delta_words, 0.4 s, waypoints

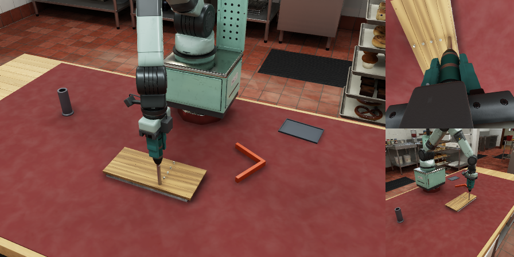R -104 650 801, 0 100 1, -40 1 -91, 32. Camera 811, 0 59 81, 100 1 0

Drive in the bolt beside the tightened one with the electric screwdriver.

R right 1 down 2 tipleft 1 close 32
